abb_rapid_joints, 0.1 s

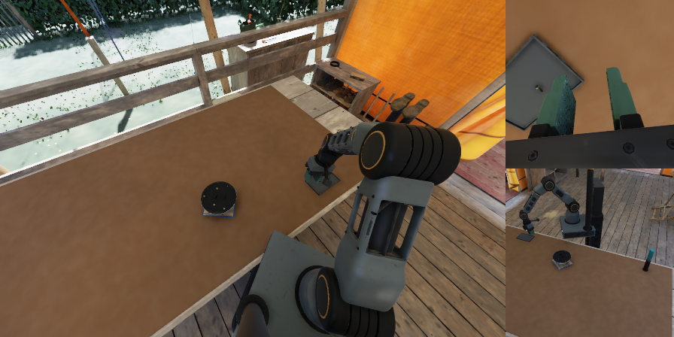R joints -14 36 105 11 49 -24, 463 124 94, -20 10 -97, -47 86 18, 35. Torso joints 480. Base. Head 25 56. Camera 4 196 736, 51 24 -83, 42 -91 0
MoveAbsJ [-13.5,36.0,105.0,10.5,49.5,-23.6], vmax, fine, tool0;
g_MoveTo 34.5;
Set_torso [480.0];
Set_base [0.0,0.0,0.0];
Set_head [25.0,56.0];

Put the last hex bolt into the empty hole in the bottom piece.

MoveAbsJ [-10.5,38.6,105.6,4.2,40.9,-30.9], vmax, fine, tool0;
g_MoveTo 36.1;
